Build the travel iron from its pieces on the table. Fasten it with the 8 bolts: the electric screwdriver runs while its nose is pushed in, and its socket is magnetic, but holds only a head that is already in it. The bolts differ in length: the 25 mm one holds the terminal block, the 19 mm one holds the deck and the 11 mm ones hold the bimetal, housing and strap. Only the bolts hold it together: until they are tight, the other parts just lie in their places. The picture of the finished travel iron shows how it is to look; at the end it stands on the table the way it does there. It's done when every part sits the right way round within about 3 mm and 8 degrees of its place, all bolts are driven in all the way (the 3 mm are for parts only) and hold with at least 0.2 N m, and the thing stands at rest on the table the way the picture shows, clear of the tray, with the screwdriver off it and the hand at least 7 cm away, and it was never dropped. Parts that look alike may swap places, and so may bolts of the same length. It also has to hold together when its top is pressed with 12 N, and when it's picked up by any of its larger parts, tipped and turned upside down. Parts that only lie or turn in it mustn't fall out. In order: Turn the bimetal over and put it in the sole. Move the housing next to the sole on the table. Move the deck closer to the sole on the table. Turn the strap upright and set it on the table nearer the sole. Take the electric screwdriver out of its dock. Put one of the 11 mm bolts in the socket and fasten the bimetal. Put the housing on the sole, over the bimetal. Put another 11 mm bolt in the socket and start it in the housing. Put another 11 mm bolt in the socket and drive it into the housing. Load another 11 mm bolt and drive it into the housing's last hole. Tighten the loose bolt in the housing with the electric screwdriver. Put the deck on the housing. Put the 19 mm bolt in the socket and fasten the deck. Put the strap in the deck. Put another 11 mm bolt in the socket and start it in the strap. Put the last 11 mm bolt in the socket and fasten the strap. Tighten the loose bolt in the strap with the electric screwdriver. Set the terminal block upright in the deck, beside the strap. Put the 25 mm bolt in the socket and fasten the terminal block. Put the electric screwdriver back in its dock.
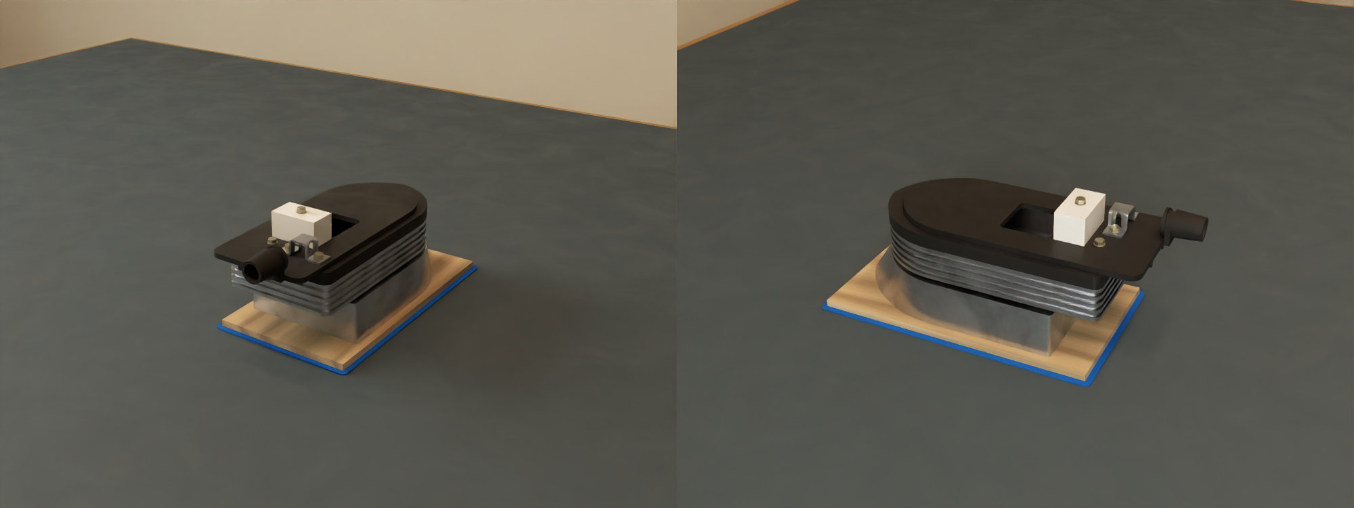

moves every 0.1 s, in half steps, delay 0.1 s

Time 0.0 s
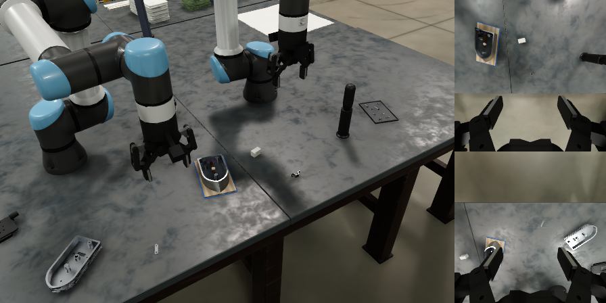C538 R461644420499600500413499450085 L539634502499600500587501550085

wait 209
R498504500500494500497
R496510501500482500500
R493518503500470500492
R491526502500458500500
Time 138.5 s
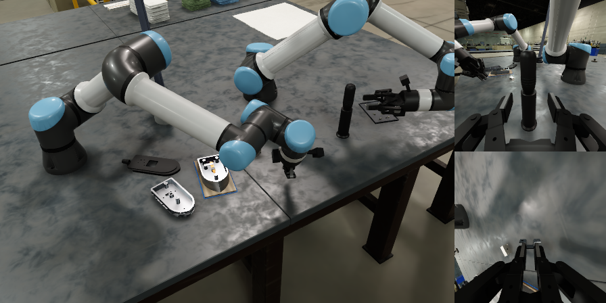C538 R538700489497580559500559420012 L614681546400504508508501600058

R490494500515544534500
R490496500514542536500
R490496500514540536500
R490494500514538538500
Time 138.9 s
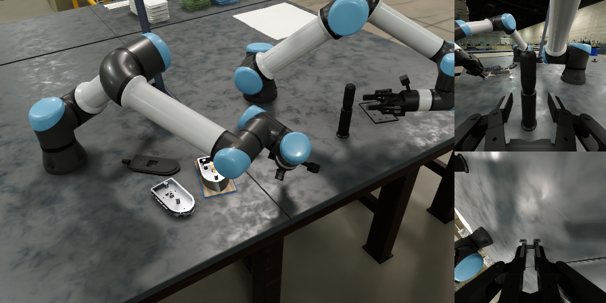C538 R535699489498573568458561433012 L614681546400504508508501600058

R488494497516540540500
R490496498516538540500
R490498500515536542500
R490496500515536544500
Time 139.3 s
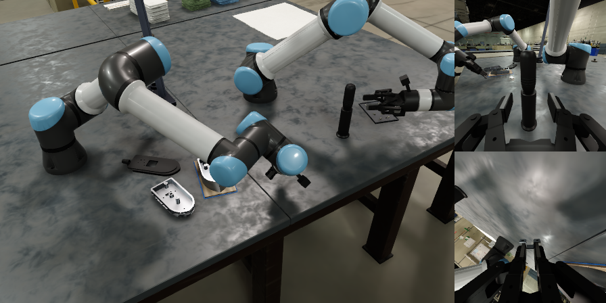C538 R532698489498564577420546461012 L614681546400504508508501600058

R490496500515534542500
R490496500517532545500
R490498500517530545500
R490502500513528542500
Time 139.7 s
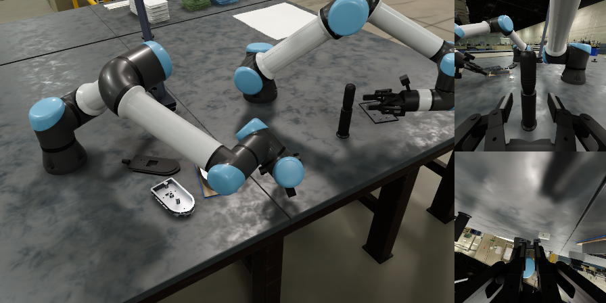C538 R530697489499554584402518487012 L614681546400504508508501600058

R492512500511522535500
R494534499507514522500
R496548499504506511500
R498546500
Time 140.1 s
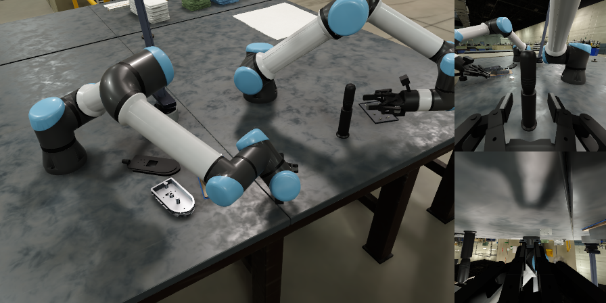C538 R529702489499549587400500499012 L614681546400504508508501600058

R502534498500500500500
R500520498
hold
hold
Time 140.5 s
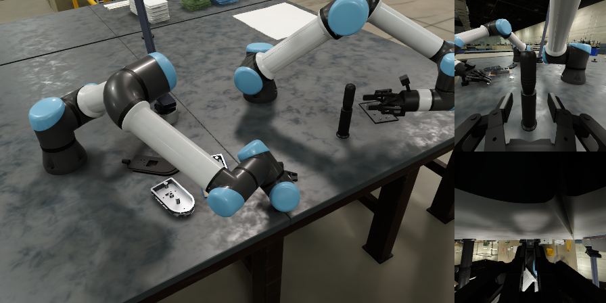C538 R529709489499549587400499499012 L614681546400504508508501600058

hold
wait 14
R500504500
R500506500
R500508500
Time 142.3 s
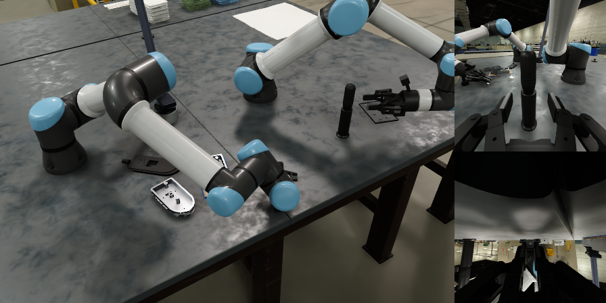C538 R529709489499549587400499499012 L614681546400504508508501600058

R502508500
R500510500
R500508500
R500500500
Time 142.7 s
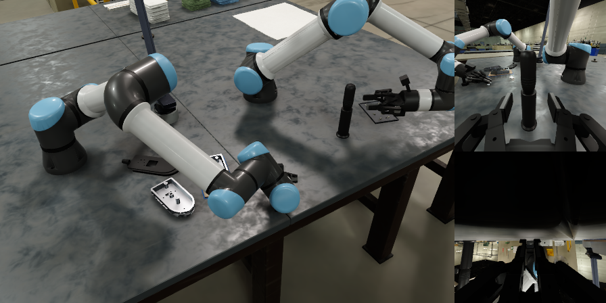C538 R529710489499549587400499499012 L614681546400504508508501600058

hold
hold
hold
hold
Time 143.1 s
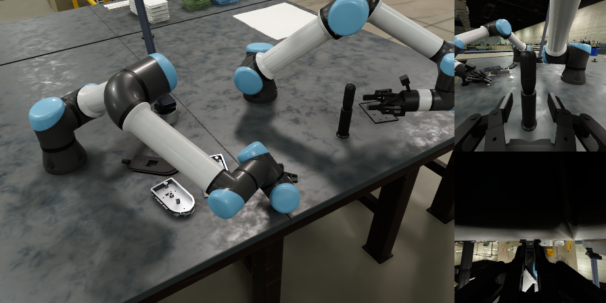C538 R529710489499549587400499499012 L614681546400504508508501600058

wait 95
L490500498
L474502496
L462502498
L459500501500500500500
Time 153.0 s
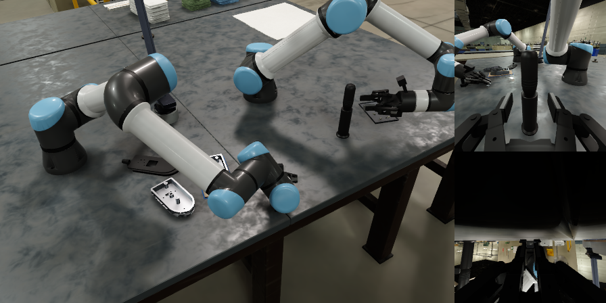C538 R529710489499549587400499499012 L610681546400504508508501600058

L458500503
L458500503
L463500502
L469500501
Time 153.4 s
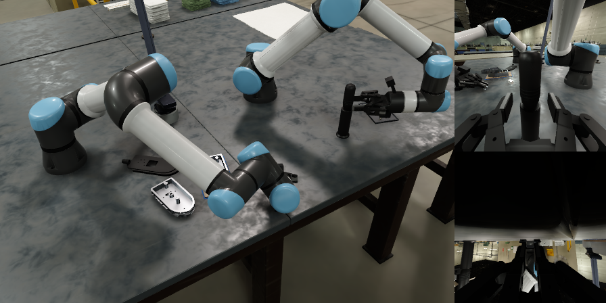C538 R529710489499549587400499499012 L601681546400503508508501600058

L479500501
hold
L498500500
hold
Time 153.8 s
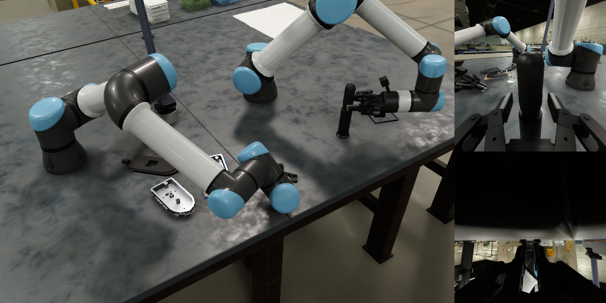C538 R529710489499549587400499499012 L597681546400503508508501600058

L500500500500500500460
L500500500500500500460
L500500500500500500460
L500500500500500500490
L498500500500500500490
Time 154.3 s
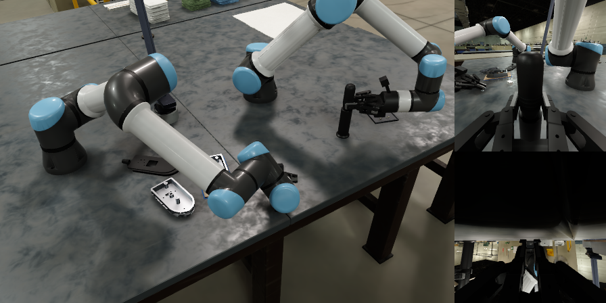C538 R529710489499549587400499499012 L597681547400504508508501600035

L498500500500500500490
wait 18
R500500500500500500514 L498494500
R500500500500500500510 L498476500
L500458500
L500448498
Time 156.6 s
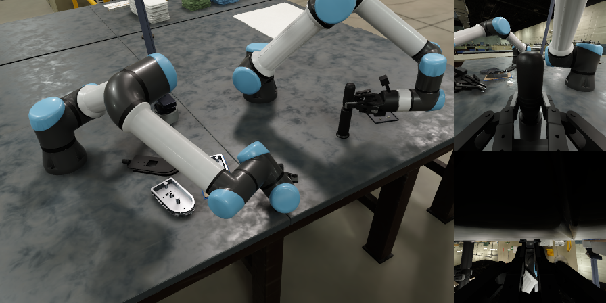C538 R529710489499549587400499499012 L597678546400504508508501600035

R501496496 L500442498
R501486488 L500432498
R500476480 L502424500
R499470477 L502414500
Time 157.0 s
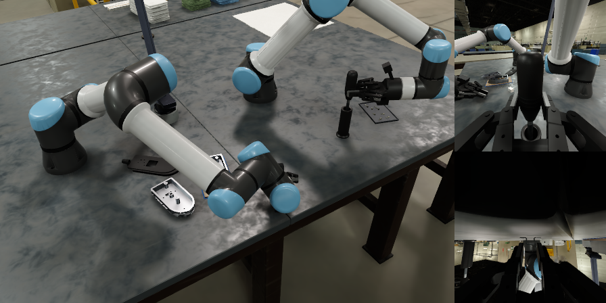C538 R529709488499549587400499499023 L597666546400504508508501600035

R499462479 L496410499
R495446485498500500500 L480412496
R493430496492500500504 L461432489
R486420517481502502500 L438470482
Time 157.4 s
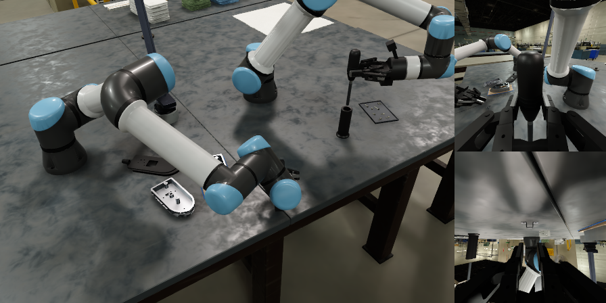C538 R528698483500550586400499500023 L595645545400504508508501600035

R478416534471502502503 L420502474
R469416540465500502500 L411516468
R467418540462502504505 L411520468
R471420539463502502500 L410520470
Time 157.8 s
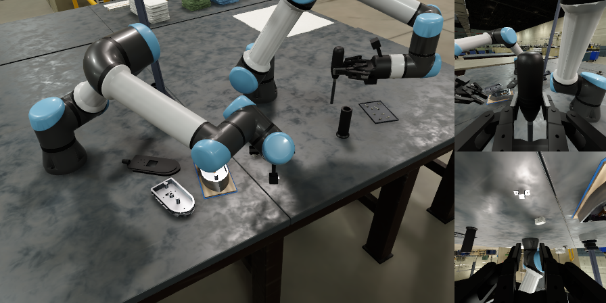C538 R524682489499565576400498501031 L579645540400503508508501600035

R473418539463502502505 L408520469
R471420539463502502500 L411522468
R469418538463502502505 L411522466
R469414536463502502500 L411522466
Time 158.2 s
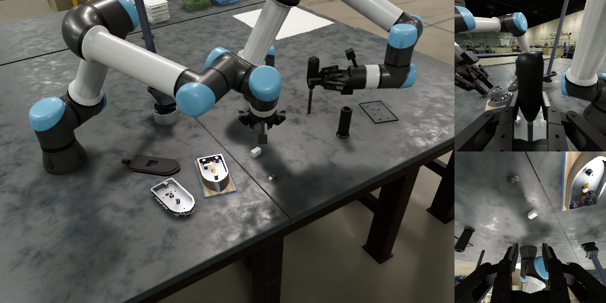C538 R517665497500584555400497503040 L559650533400503508508501600035

R469414536463502502505 L411522468
R468414534463502502500 L408520469
R466418533463502502504 L407518469
R467420538463502502500 L413520468
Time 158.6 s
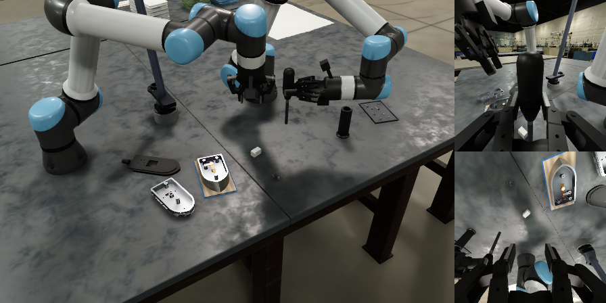C538 R510646505500596529400498506049 L539655526400503509509501600035

R469428540465502500504 L415522469
R476454536471502502500 L411522468
R482488525479502501500 L410520470
R492520510489500502500 L422516474
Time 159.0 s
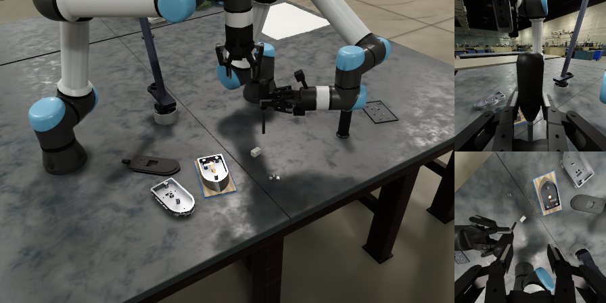C538 R504631513500600504400500508057 L519659519400503509509501600035

R497526503 L437512480
R500518500 L454510486
L471506492
L487502495
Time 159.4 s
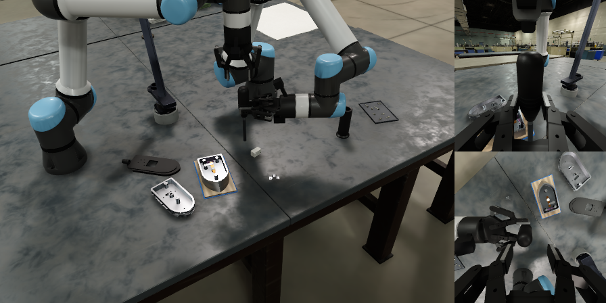C538 R503635514499600499400499508057 L505662515400503508508500600035

hold
hold
hold
L500500500
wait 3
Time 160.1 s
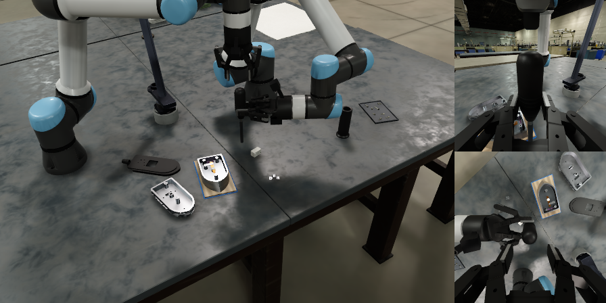C538 R503635514499600500400499508057 L503663514400504508508501600035

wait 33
R500504500
R500518500
R502532500
R504540499
R502544498
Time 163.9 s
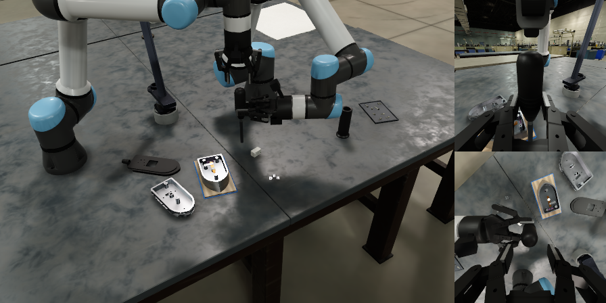C538 R503638515499600500400499508057 L503663514400504508508501600035

R502544498
R502544498
R498544500
R496542499
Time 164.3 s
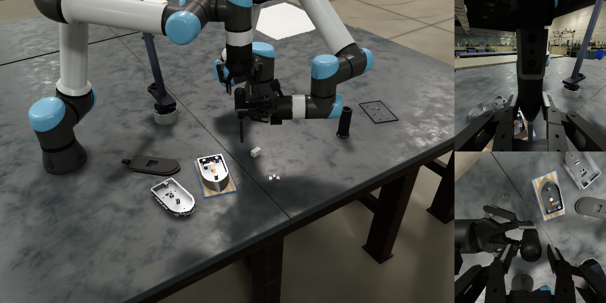C538 R503648514499600500400499508057 L503663514400504508508501600035

R500536500
R502528502
R502514502
hold
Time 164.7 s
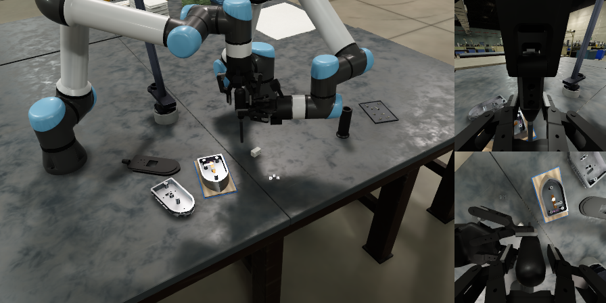C538 R503656514499600500400499508057 L503663514400504508508501600035

hold
R498498500500500500460
R498500500500500500460
R500500500500500500460
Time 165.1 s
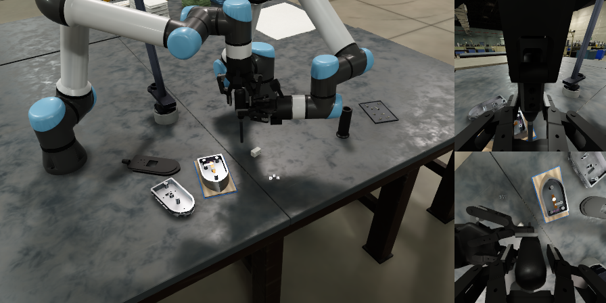C538 R503656514499600500400499508043 L503663514400504508508501600035

R500500500500500500464
hold
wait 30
L500500500500500500521
hold
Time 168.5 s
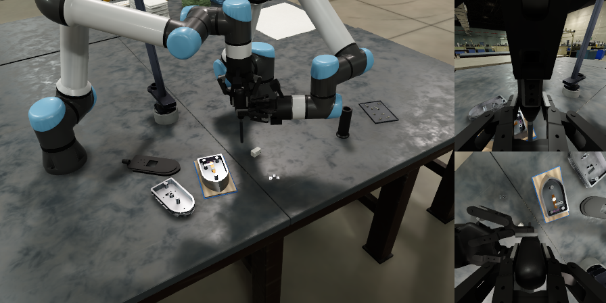C538 R503656514499600500400499508035 L503663514400504508508501600035

hold
hold
hold
R500498500
L506500499
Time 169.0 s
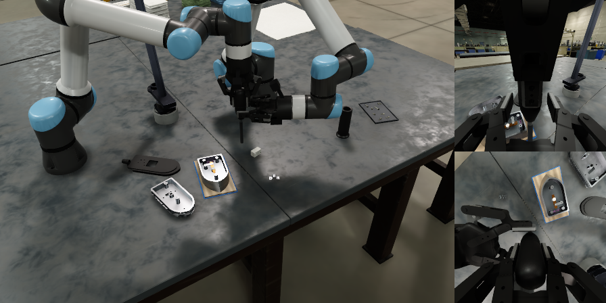C538 R503657514499600500400499508035 L503663514400504508508501600056

L523498499
L542496497
L559496495
L572498498500500498497
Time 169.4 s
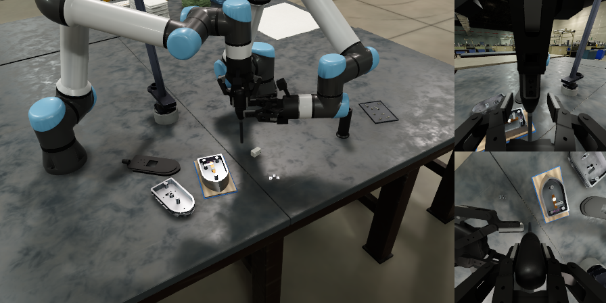C538 R503657514500600500400500508035 L510662514400504508508501600056

L575504515502500490500
L577510530502500480496
L583516539502500474500
R500494500500502500500 L590520545503500470497
